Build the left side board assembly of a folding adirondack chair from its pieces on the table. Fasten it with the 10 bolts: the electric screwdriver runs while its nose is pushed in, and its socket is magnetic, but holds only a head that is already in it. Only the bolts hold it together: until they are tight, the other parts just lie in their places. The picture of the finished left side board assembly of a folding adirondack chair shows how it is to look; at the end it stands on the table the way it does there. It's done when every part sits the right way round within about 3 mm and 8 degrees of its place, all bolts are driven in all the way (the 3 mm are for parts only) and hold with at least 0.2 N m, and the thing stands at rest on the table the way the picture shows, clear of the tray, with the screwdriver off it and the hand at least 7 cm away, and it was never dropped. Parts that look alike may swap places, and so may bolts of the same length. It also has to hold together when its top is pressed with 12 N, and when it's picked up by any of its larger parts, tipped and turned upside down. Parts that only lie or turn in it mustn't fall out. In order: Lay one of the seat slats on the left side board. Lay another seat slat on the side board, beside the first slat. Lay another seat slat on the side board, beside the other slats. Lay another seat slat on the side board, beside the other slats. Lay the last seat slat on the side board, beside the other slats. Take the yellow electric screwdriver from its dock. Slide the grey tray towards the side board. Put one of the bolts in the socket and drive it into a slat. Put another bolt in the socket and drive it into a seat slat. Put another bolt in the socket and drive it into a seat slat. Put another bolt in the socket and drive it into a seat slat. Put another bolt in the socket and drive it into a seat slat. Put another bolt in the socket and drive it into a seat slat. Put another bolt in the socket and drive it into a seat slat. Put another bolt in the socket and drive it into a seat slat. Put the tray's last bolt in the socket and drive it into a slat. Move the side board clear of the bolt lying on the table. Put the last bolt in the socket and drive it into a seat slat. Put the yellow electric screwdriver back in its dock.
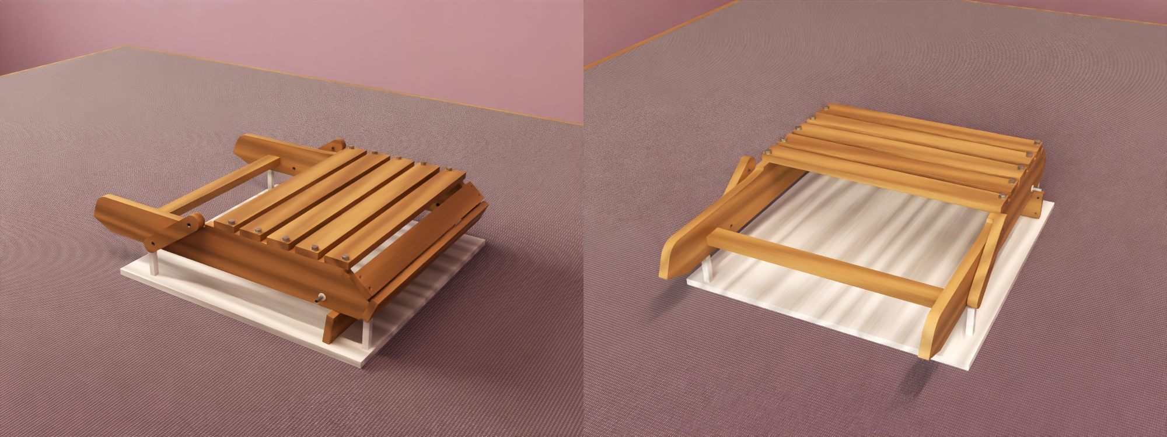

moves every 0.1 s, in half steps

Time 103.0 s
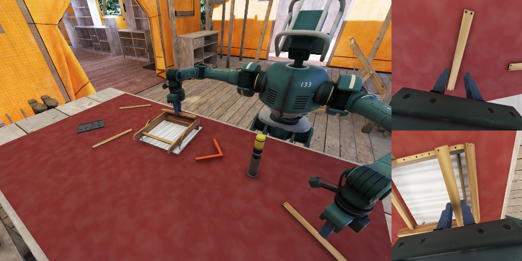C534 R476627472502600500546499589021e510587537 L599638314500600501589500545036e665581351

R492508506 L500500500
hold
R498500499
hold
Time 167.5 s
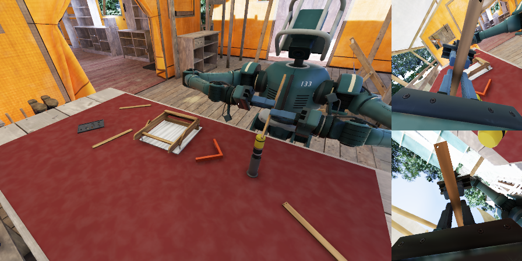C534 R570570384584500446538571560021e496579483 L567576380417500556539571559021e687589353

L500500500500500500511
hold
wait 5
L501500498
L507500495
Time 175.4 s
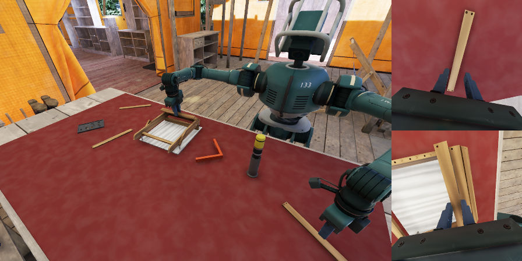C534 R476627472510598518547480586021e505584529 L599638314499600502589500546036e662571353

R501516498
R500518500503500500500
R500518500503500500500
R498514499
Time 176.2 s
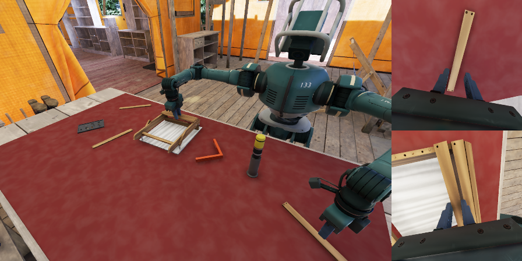C534 R476632471511597520547477585021e504584528 L599638314499600502589500546036e662571353

R500502500
hold
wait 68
R500500500500500500515 L500504500
R500500500500500500506 L500510500
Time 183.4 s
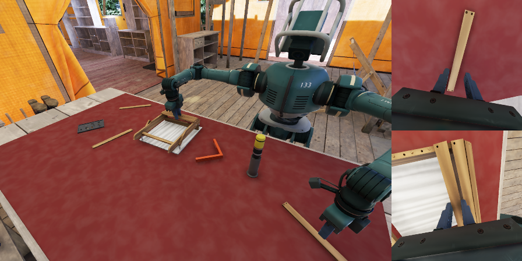C534 R476632471511597520547477586021e504584528 L599638314499600502589500546036e662571353

L498520499
L498532499
L497540497501500498500
L498540499
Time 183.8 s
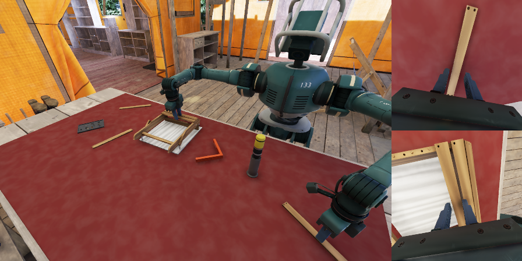C534 R476632471511597520547478586027e504584528 L599645314500600502589499546036e661574352

R500498500 L498532499
R500492500 L501524498
R500480500 L501514498
R500468500 L501508498
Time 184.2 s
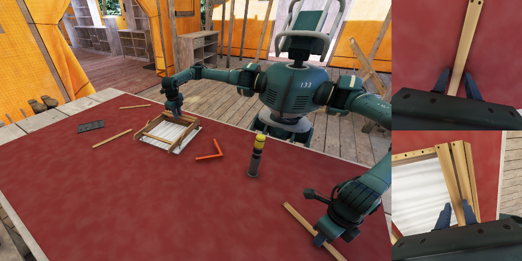C534 R476630471511597520547478586027e504584528 L599650314500600502589499546036e660577352

R504460495498492499500 L500504500
R509458489497480497500 L500502500
R516460482495464493500 L500502500500500500493
R522466474492448491500
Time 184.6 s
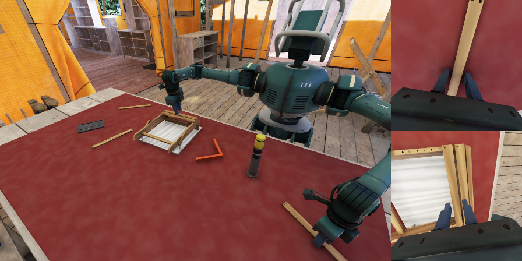C534 R478622469510598519534479592027e504583526 L599650314500600502589499546034e660577352

R527470468491434489500 L500500500
R530474465488428490500 L500498500500500500493
R531476463488426490500
R531476463488426490500 L500500500500500500493
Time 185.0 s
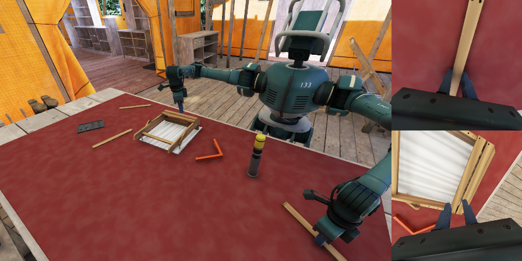C534 R484616462509598516484486598027e502581523 L599650314500600502589499546022e660577352

R528478464489426491500
R528476464489424491500e494480479 L500500500500500500493
R530476462491424492500
R531476463490424494500
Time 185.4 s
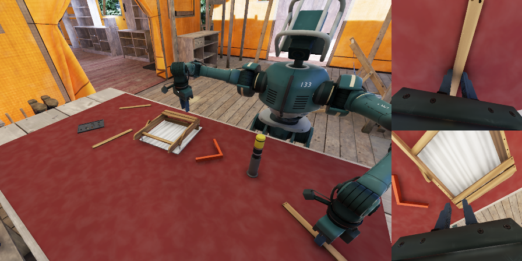C534 R490611455507599513435495576027e501577519 L599650314500600502589499546021e660577352

R532478462491424492500
R530478462491426495500
R531476461491424495500
R531476463491424495500e496480473
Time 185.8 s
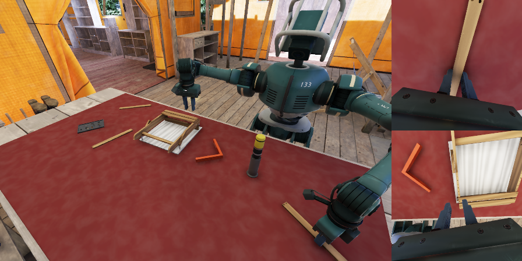C534 R497606447505599509405502530027e499574513 L599650314500600502589499546021e660577352

R531476463493424496500
R530476462493424496500
R530474462493424496500
R530474465491424498500
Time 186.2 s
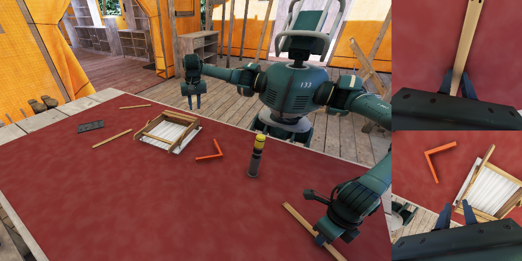C534 R503601439503600506403505475027e498570507 L599650314500600502589499546021e660577352

R531476466493424499500
R531476463494424500500e502478467
R528476464494428500500
R524478468494436500500
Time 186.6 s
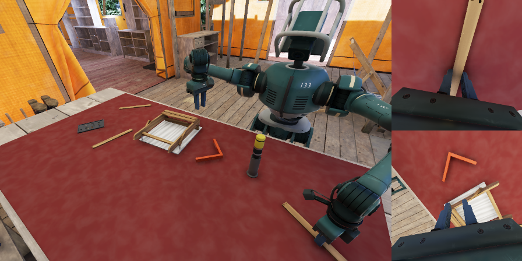C534 R509596432501600503430502429027e498567500 L599650314500600502589499546021e660577352

R519486477497450500500
R513490485497468500500
R506494492497482500500
hold
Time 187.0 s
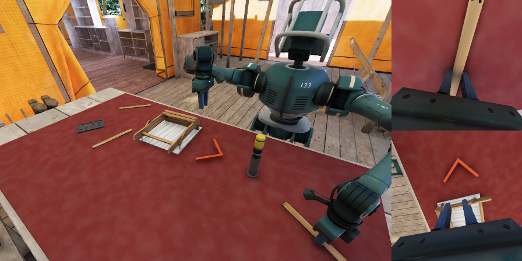C534 R512593428500600500452500413027e498565496 L599650314500600502589499546021e660577352

hold
hold
hold
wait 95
R501500498500500500509
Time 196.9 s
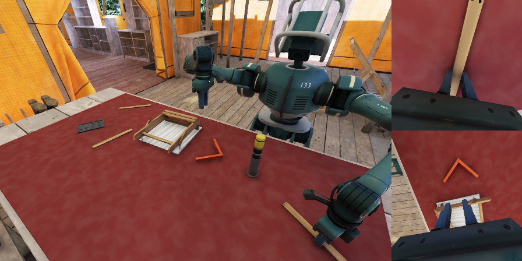C534 R512593428500600500452500412028e498565496 L599650314500600502589499546021e660577352

R507498495498500496500 L500496500
R515496492493500489500 L500490500
R529490485485502474500 L499476504
R545484478477504462500 L499464510500498503500
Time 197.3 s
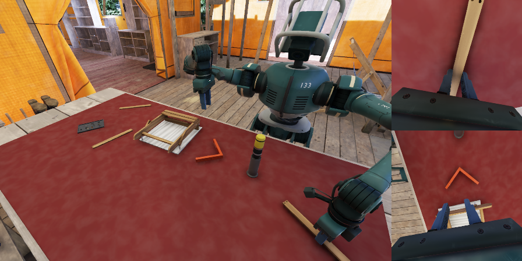C534 R516592426513599493451500413036e498566497 L599647314500600502589499546021e661576352

R561478468469504450500 L497452529505496510500
R575472461463504442500e497524531 L493448549511494515500
R579464460461504435500 L489444572516492521500
R578460461461504435500 L485442589519490527500
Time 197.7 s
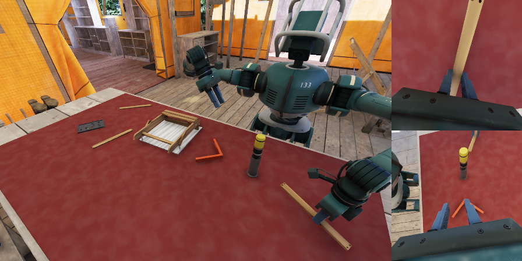C534 R531586418550581468448498414036e498571502 L597636326487599510586506550021e669571353

R575462461462502436500 L482442598522490529500e566482509
R575462461462502436500 L484442599524490528500
R575460461462502434500 L484442599525488529500
R572458464462502434500 L482440598525488529500
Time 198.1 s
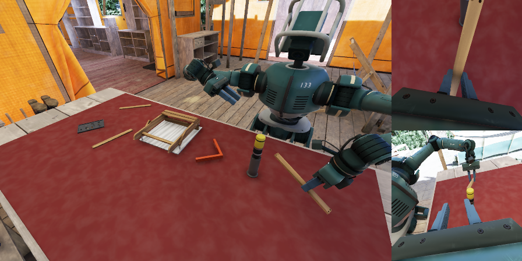C534 R547578409577539450446499416036e497579507 L594624346466591524579514559021e683569354

R563462469465502439500e499530507 L481440599526490528500
R549468476470502448500 L482440598526490528500
R536478483479502463500 L482440598528490529500
R522488490485500477500 L482440595528490529500
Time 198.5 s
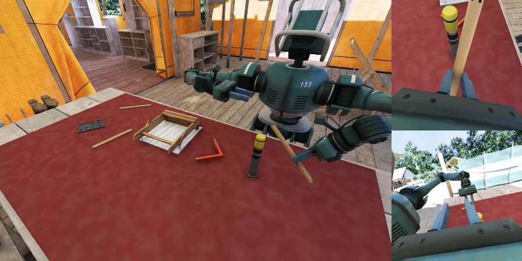C534 R557572405583503445445500416036e497585507 L591611367447577536572518568021e693570357

R510494495492500488500 L470436590532490530500
L455434580537490534500
L442430571541492538500e495518496
L434426565544492540500
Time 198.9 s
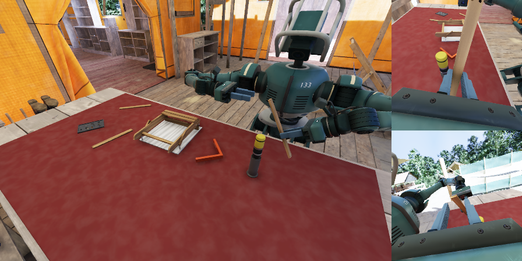C534 R557572404584499445445500416036e497587506 L582597383429550549563514576021e696573357

L428424563546492542500
L428428560546492539500
L431434554543494536500
R500500500 L439440548538498532500
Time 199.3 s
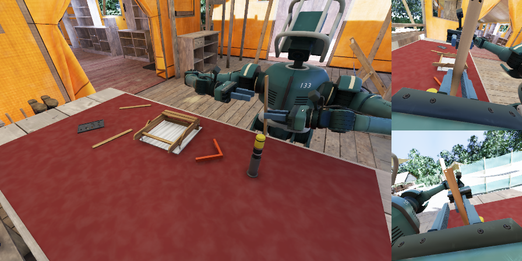C534 R557571404584499445445500416036e497587506 L568583395418513556557504582021e688581354

L455454535529498525500
L470470519518498516500
L485484511509500508500
hold
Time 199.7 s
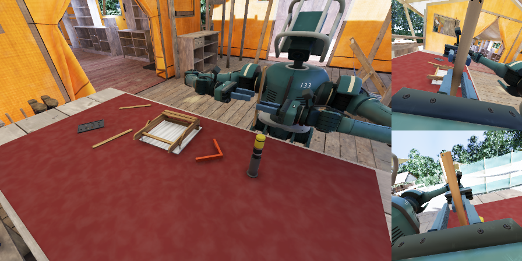C534 R557571404584499445445500416036e497587506 L562577399417499556556500583021e680588352

L498500499502500501500
hold
L500500500
hold
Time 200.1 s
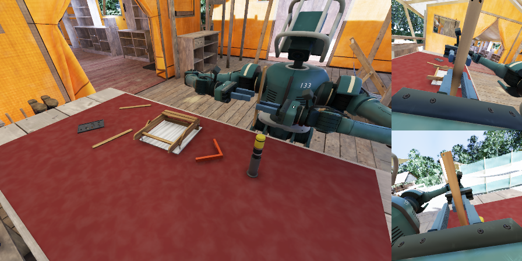C534 R557571404584499445445500416036e497587506 L562577399417498556556500583021e680589352

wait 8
B500499500
B500496500
B500493500
B500490500
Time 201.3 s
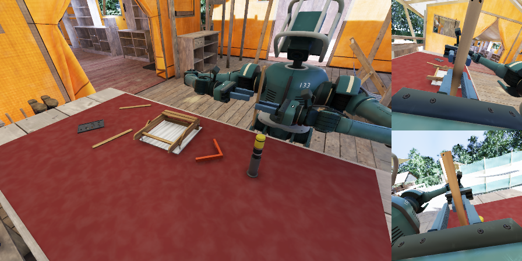C534 R556571405584499445445500416036e496587507 L561577400417498556556500583021e679589353

B500487500
B500484500
B500481499
B500478499
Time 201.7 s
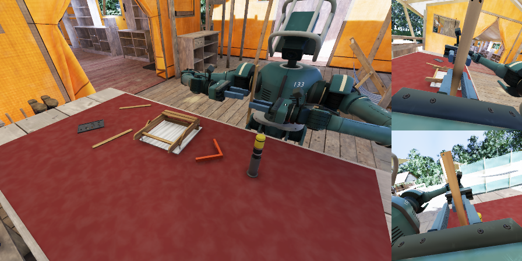C534 R551571408584499445445500416036e490587511 L556577404417498556556500583021e673589356

B500476499
B500474500
B500472500
B500469500
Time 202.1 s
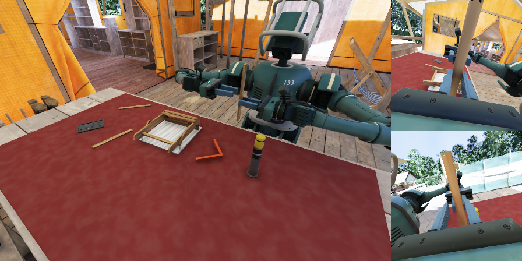C534 R542571414583499445445500417036e481587517 L547577410417498556556500583021e664589362

B500467499
B500466499
B500465499
B500463499
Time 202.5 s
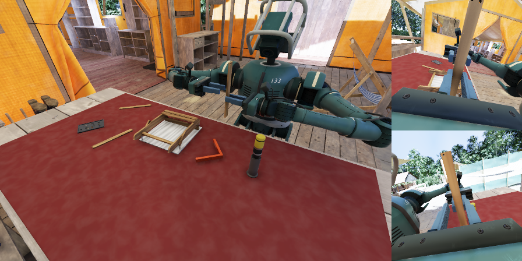C534 R530571423583499445445500417036e470587525 L535577418417498556556500583021e652589370

B500462499
B500460500
B500460500
B500459499
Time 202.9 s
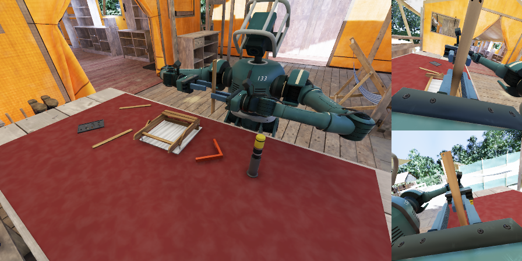C534 R516571432583499445445500417036e456587534 L521577427418498557557500582021e638589379

B500459499
B500459499
B500458499
B500459499
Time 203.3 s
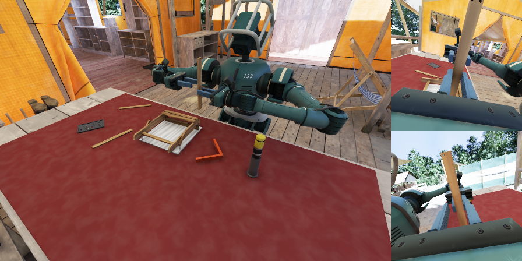C534 R501571442583499444444500417036e442587544 L506577437418498557557500582021e623589388

B500459499
B500460500
B500461500
B500463499
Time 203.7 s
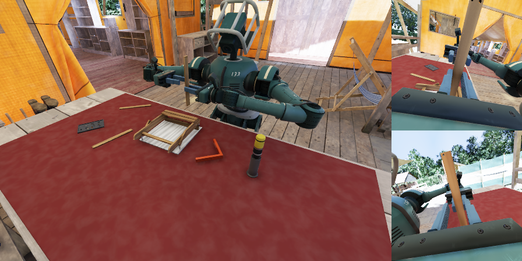C534 R487571451583499444444500417036e428587554 L492577446418498557557500582021e609589398

B500464499
B500465499
B500466500
B500468499
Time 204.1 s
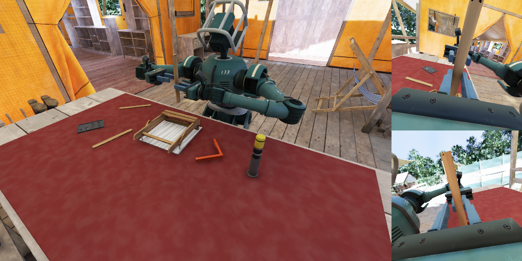C534 R475571460583499444444500417036e416587562 L480577455418498557557500582021e597589406

B500471499
B500474499
B500475500
B500478500
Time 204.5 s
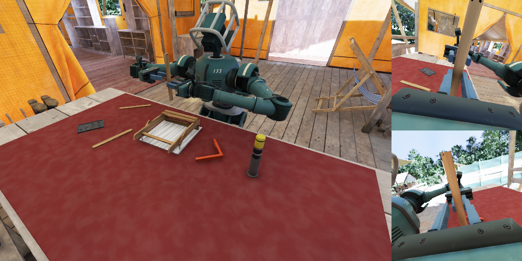C534 R465571466583499444444500417036e406587569 L470577461418498557557500582021e587589412

B500480500
B500483500
B500486500
B500489499
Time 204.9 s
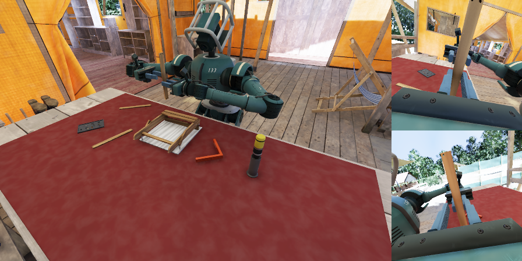C534 R459571470583499444444500417036e400587573 L464577465418498557557500582021e581589416

B500492499
B500495500
hold
hold
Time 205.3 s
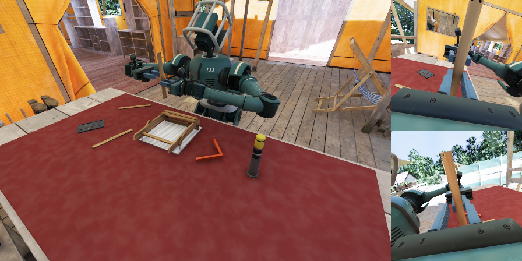C534 R457571472583499444444500417036e398587575 L462577467418498557557500582021e579589418

hold
hold
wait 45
R503500497
R508500494
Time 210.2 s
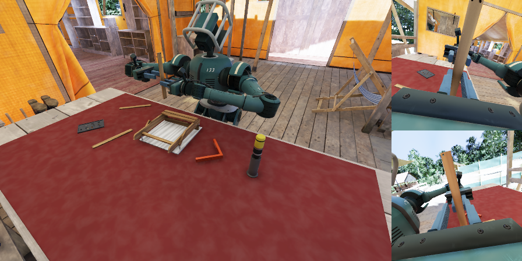C534 R457571471583499444444500417036e398587574 L462577467418498557557500582021e579589418

R515498489502500501500
R520498486500500503500
R519498484
R515498489
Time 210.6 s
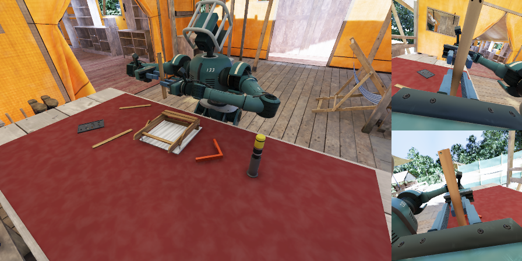C534 R461571468583500444444500417036e398586571 L462577467418498557557500582021e579589418

R511498491
R508500494
hold
R503500500
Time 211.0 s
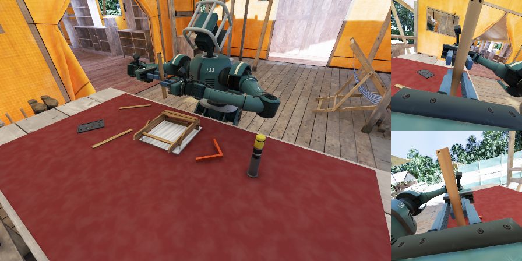C534 R462571467583500444444500417036e397586569 L462577467418498557557500582021e579589418

R502500501500500500493
hold
hold
R500500500500500500493
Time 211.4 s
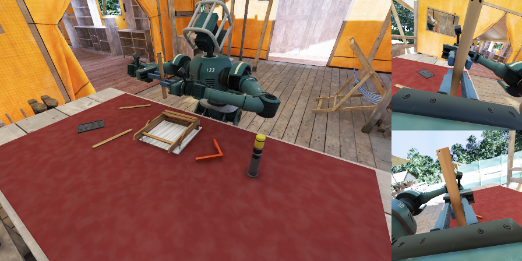C534 R463571467583500444444500417025e397586569 L462577467418498557557500582021e579589418

hold
R500500500500498500493
hold
R500500500500500500493
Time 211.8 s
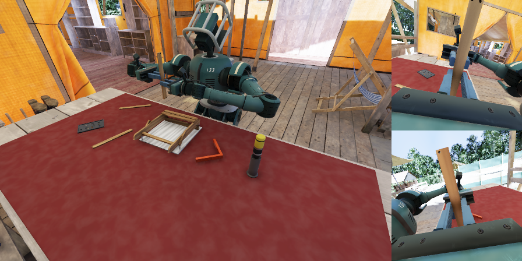C534 R462571467583500444444500417021e397586568 L462577467418498557557500582021e579589418

hold
hold
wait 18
L500500500500500500514
L500500500500500500511
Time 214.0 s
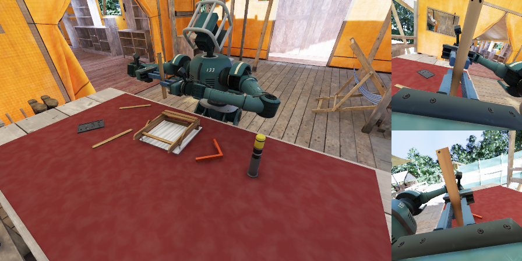C534 R462571467583500444444500417021e397586569 L462577467418498557557500582026e579589418

hold
hold
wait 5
L504500498
L510500495
